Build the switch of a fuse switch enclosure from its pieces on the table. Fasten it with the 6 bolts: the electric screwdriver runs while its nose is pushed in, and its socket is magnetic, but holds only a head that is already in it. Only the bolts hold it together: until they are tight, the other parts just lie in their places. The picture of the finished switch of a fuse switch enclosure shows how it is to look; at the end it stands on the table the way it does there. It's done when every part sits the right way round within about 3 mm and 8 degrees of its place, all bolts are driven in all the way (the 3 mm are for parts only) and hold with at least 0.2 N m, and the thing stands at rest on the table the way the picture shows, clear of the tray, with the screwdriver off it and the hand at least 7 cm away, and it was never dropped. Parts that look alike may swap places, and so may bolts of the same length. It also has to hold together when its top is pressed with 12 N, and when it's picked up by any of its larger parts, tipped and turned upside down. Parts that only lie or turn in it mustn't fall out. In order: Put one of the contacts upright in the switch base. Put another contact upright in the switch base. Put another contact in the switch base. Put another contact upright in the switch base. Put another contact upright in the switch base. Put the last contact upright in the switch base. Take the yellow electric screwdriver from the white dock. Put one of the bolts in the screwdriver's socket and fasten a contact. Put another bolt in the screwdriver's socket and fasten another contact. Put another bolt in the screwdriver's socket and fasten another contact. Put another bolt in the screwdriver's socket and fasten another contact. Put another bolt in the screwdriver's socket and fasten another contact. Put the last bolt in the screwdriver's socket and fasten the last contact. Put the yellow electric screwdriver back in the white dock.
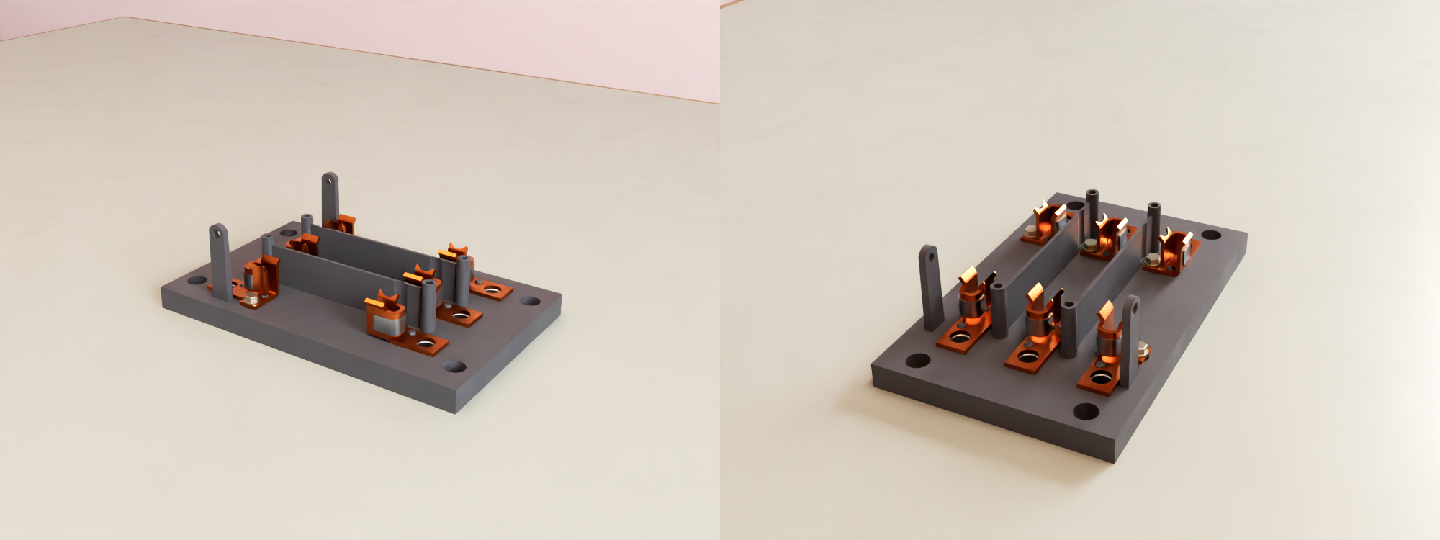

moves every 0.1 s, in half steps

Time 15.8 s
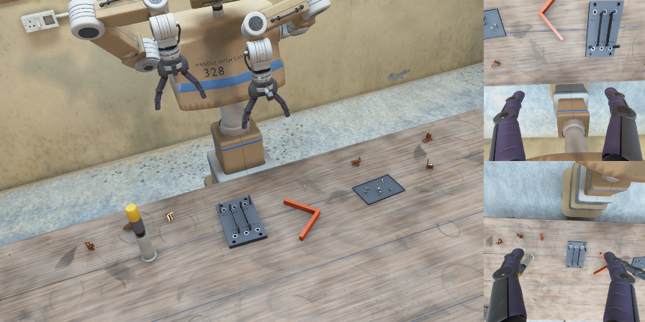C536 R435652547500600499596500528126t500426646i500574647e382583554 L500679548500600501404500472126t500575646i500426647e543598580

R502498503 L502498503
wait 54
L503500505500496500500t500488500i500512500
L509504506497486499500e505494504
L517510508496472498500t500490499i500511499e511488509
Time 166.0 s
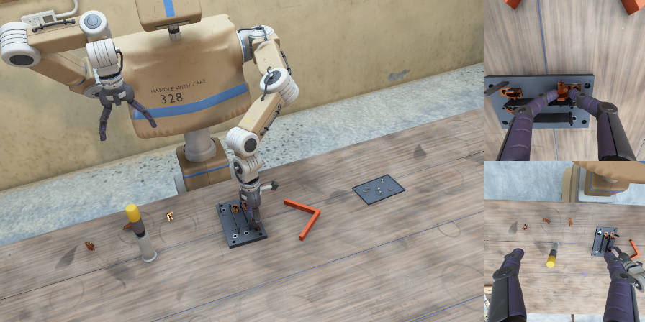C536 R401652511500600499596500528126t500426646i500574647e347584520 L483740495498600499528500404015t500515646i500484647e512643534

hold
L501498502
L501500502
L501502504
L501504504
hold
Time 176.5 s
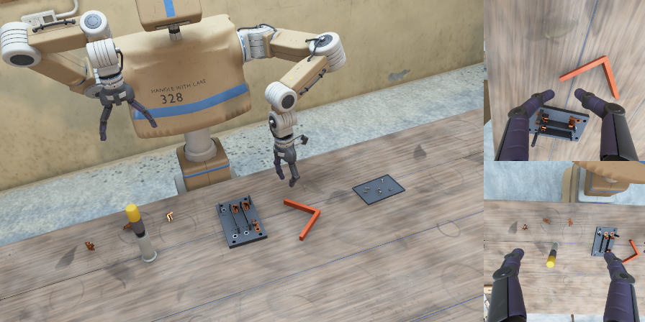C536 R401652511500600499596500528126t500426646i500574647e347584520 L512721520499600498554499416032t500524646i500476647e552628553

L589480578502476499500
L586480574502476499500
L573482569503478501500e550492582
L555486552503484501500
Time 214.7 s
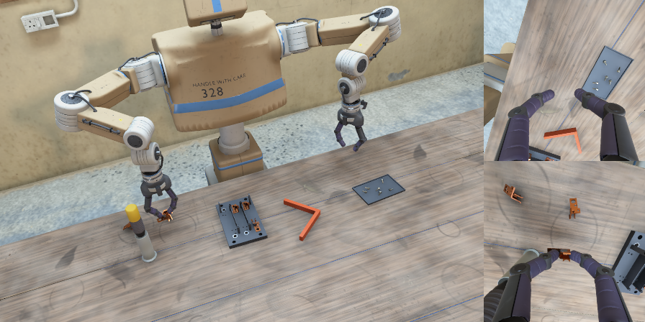C536 R413724498500600500589500545015t500483646i500515647e367632511 L570716551500600499572499430032t500524646i500476647e602627588

R562500492500452500500
R580500490500438500500
R587502490499434498500
R591502489499428498500
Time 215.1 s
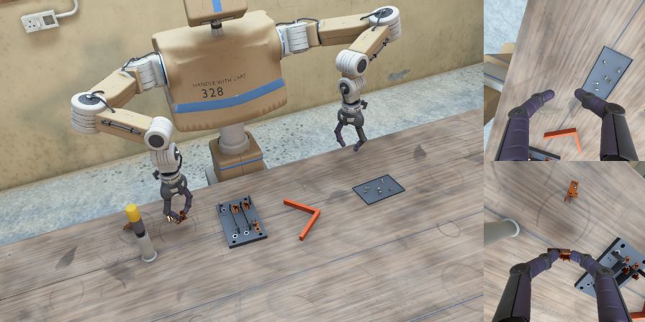C536 R429725495500600500565500576015t500483646i500515647e382632506 L570716551500600499572499430032t500524646i500476647e602627588

R594500489499424498500e600492483
R599500489499422498500
R600500488497420499500
R591504489497426499500
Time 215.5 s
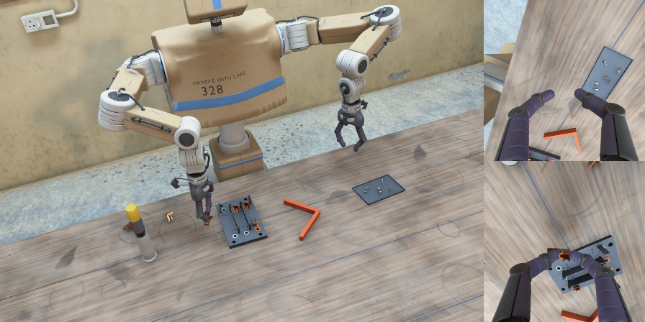C536 R449726493500600500515500599015t500483646i500515647e403630503 L570717551500600499572500430032t500524646i500476647e602626588

R578504491499436498500
R556514494499452498500
R537522497499466498500
R521524498499480498500
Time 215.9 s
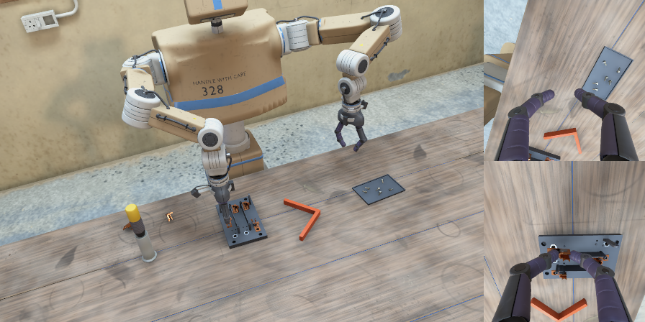C536 R463729491500600501478499597015t500483646i500515647e417632505 L570717551500600499572499430032t500524646i500476647e602626588

R507518500
R500510500
hold
R497500502
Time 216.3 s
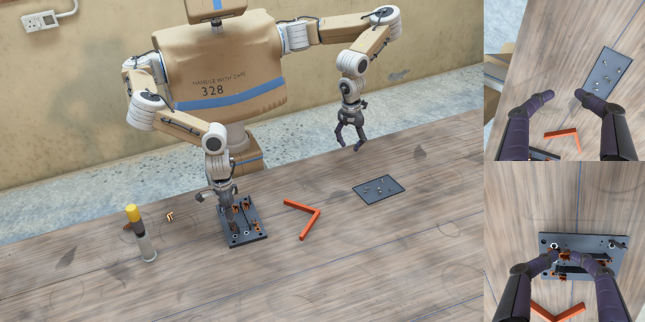C536 R464732491501600500474500597015t500483646i500515647e419634505 L570716551500600499572500430032t500524646i500476647e602626588

hold
hold
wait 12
Ri500496499
hold
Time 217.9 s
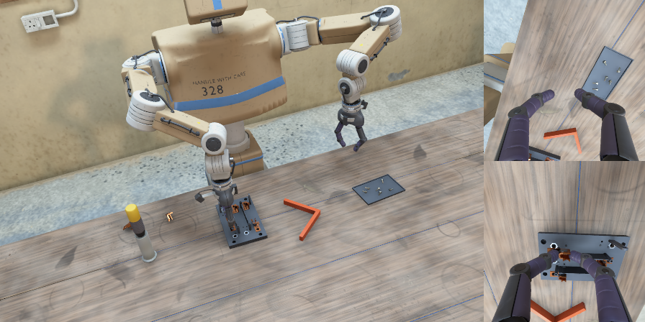C536 R464732491501600500474500597015t500483646i500515647e419634505 L570716551500600499572500430032t500524646i500476647e602626588

hold
R498498501
R498502501
R499508503
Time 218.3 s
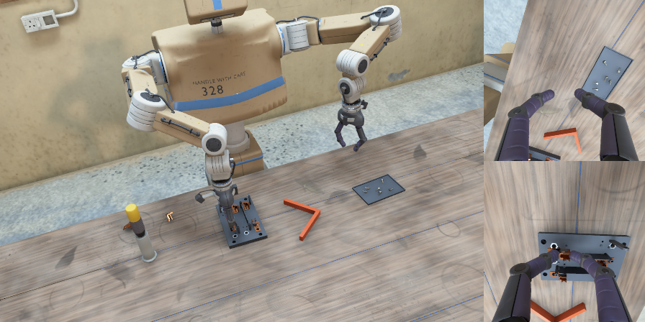C536 R464733491501600500474500597015t500484646i500515647e419634505 L570716551500600499572500430032t500524646i500476647e602626588

R499516503
R501520502497500499500
R500524500
R500522500
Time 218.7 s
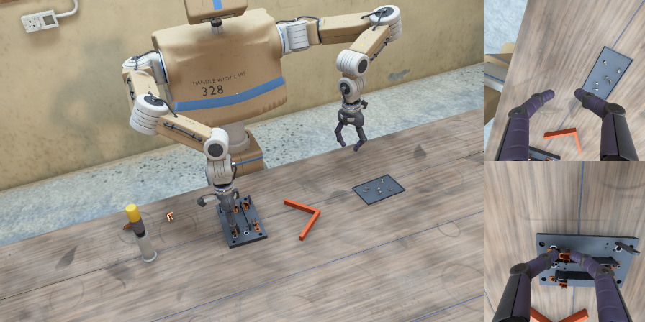C536 R465738491501600499474501597015t500484646i500515647e420638506 L570716551500600499572500430032t500524646i500476647e602626588

R500516500499498498500
R498508501
hold
hold
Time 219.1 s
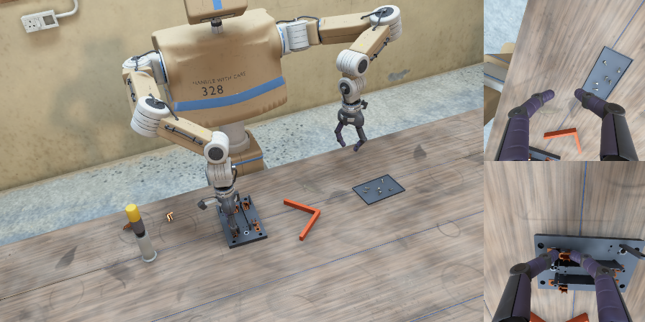C536 R465739490501600499474501596015t500484646i500515647e421639506 L570716551500600499572500430032t500524646i500476647e602626588

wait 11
R498498501
R498500501
R497502502
R497502502
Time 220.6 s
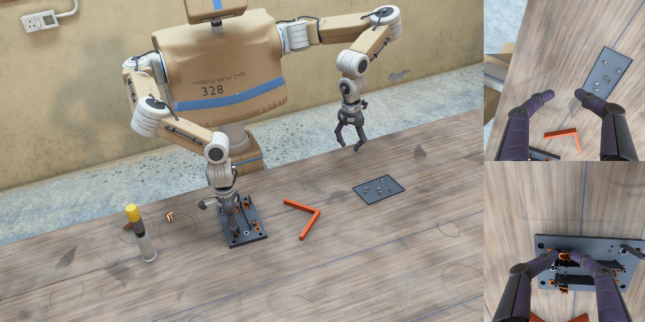C536 R465740490501600499474501596015t500483646i500515647e421640506 L570716551500600499572500430032t500524646i500476647e602626588

R497502502
hold
R498500501i500496498
hold
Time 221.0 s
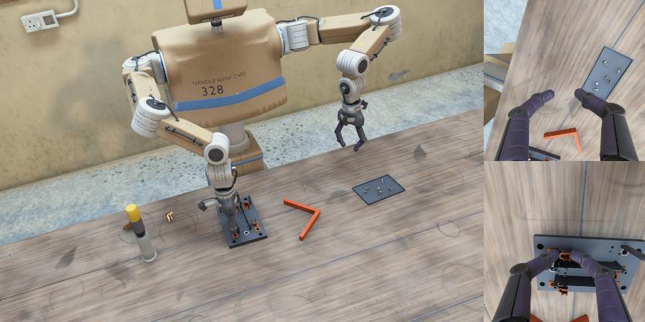C536 R465741490501600499474501596015t500484646i500515647e421640506 L570716551500600499572500430032t500524646i500476647e602626588

hold
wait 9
Rt500502499i500496499
Rt500501500i500499500
Rt500499500i500501500
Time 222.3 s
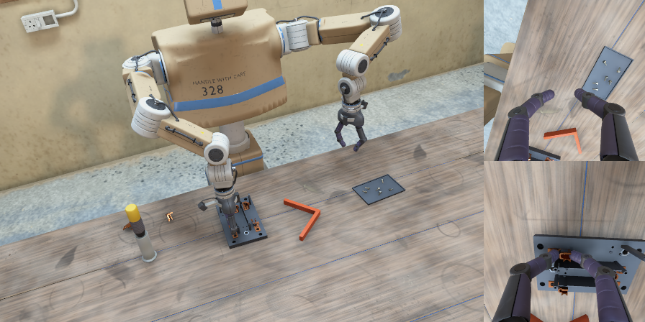C536 R465741490501600499474501596015t500484646i500516647e421640506 L570716551500600499572500430032t500524646i500476647e602626588

Rt500497500i500503500
Rt500495500i500505500
Rt500494500i500506500
hold
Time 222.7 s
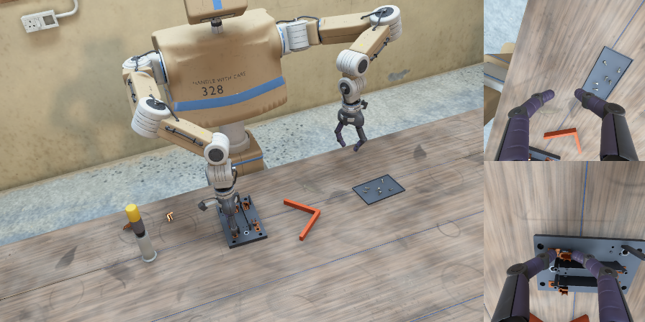C536 R465741490501600499474501596025t500479646i500520647e421640506 L570716551500600499572500430032t500524646i500476647e602626588

hold
hold
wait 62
R497494502
R498490501
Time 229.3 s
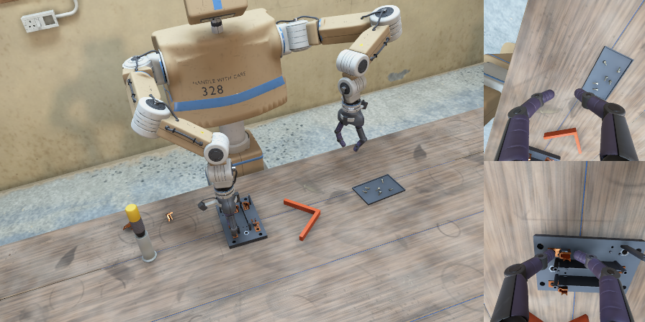C536 R465740490501600499474501596030t500477646i500523647e421640506 L570716551500600499572500430032t500524646i500476647e602626588

R498482501
R498472501
R498462501
R498454501
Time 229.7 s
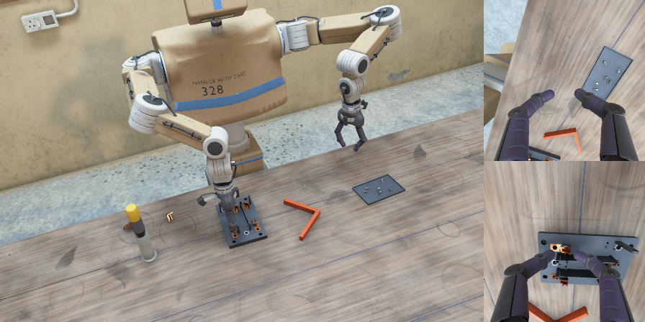C536 R465734490501600499474502596030t500477646i500523647e420637505 L570716551500600499572500430032t500524646i500476647e602626588

R498448501
R497450502
R497458502
R497470502
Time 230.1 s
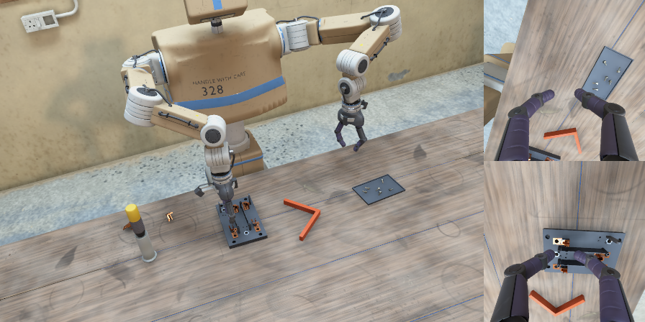C536 R465725490502600499474502596030t500477646i500523647e418631505 L570716551500600499572500430032t500524646i500476647e602626588

R497480502
hold
hold
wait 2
R498496501
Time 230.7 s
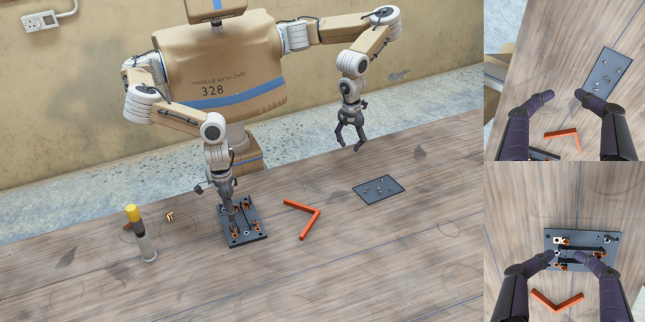C536 R465724490501600499474501596030t500477646i500523647e418629506 L570716551500600499572500430032t500524646i500476647e602626588

B500492500
B500479500
B500470500
B500472500
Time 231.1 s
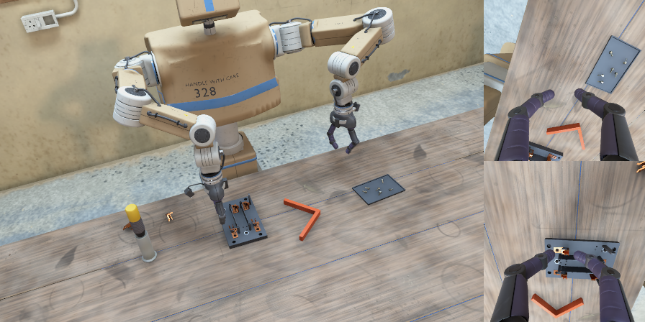C536 R456724488502600499474501596030t500477646i500523647e411629503 L561716549500600499572499430032t500524646i500476647e595626585

B500483500
hold
hold
hold
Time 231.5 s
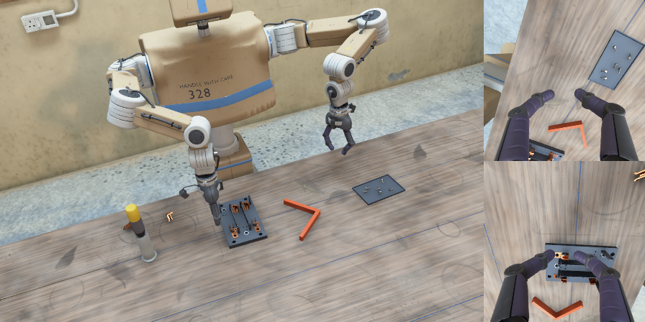C536 R455724487501600499474501596030t500477646i500523647e408629502 L559717548500600499572500431032t500524646i500476647e591626585

hold
hold
hold
hold
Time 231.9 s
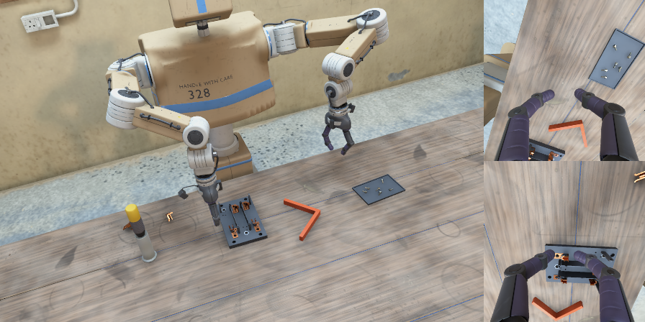C536 R454724487501600499474501596030t500477646i500523647e407629502 L559716548500600499572499430032t500524646i500476647e591626585

hold
hold
R497498502
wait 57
R495498503500498500500t500501500i500499500
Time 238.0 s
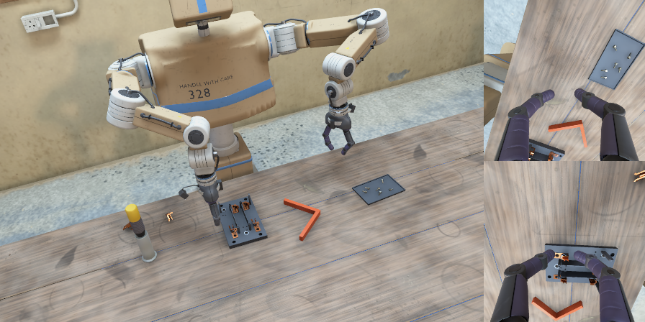C536 R454724487501600499474501596030t500477646i500523647e407629502 L559716548500600499572500430032t500524646i500476647e591626585

R489498512501490502500
R481498525501476504500
R467498544501458509500
R457496561502444511500
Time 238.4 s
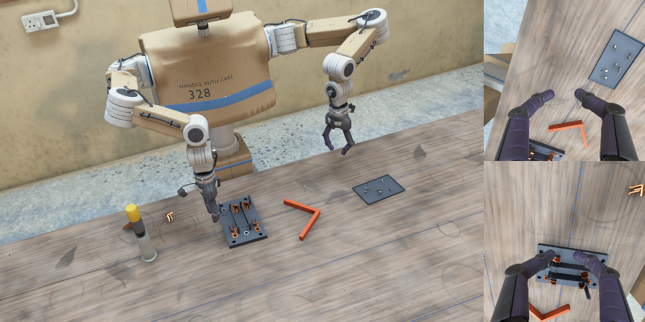C536 R451724492498600499458500591028t500478646i500522647e406628502 L559716548500600499572500430032t500524646i500476647e591626585

R446496570506434513500
R445498573507430514500
R445498576510426515500
R444496581513422515500
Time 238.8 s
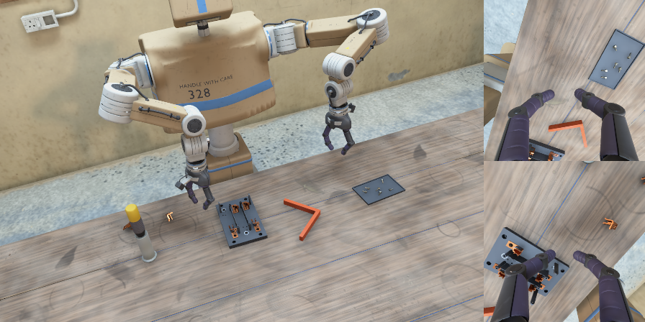C536 R440724507489599500421491560028t500478646i500522647e404624502 L559716548500600499572500430032t500524646i500476647e591626585

R441496581516420516500e512484507
R440498579517422515500
R438500573520422515500
R434500559520422515500
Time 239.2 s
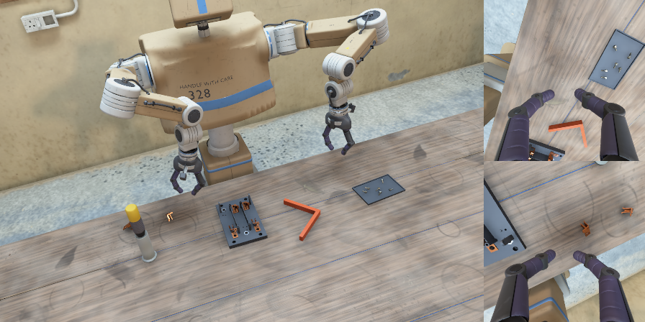C536 R428723523478598502403478506028t500478646i500522647e406622504 L559716548500600499572500430032t500524646i500476647e591626585

R428500536522428514500
R422500517524430515500
R415502495526430514500e467496494
R411504478529426514500
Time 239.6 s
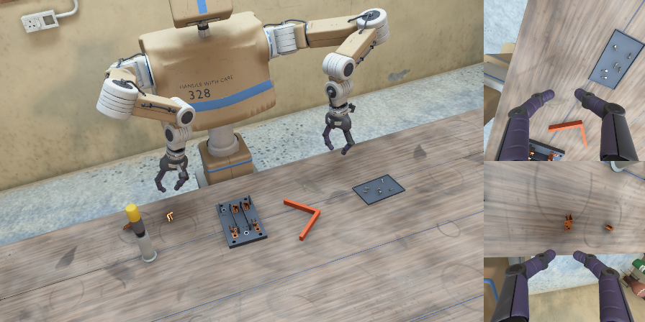C536 R412724527467594503416472454028t500478646i500522647e402622503 L559716548500600499572500430032t500524646i500476647e591626585

R413508467531426513500
R417516459533426514500
R425524449535426513500
R433530444535428513500
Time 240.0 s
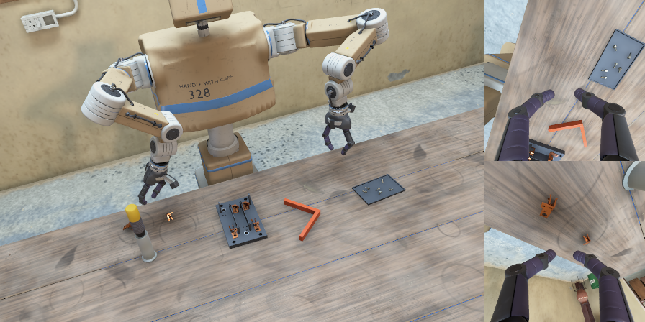C536 R394727518456590505454482413028t500478646i500522647e393624501 L559716548500600499572500430032t500524646i500476647e591626585

R441534448529440511500
R450536459526450509500
R463534470518464505500
R472532480512476504500e488536496
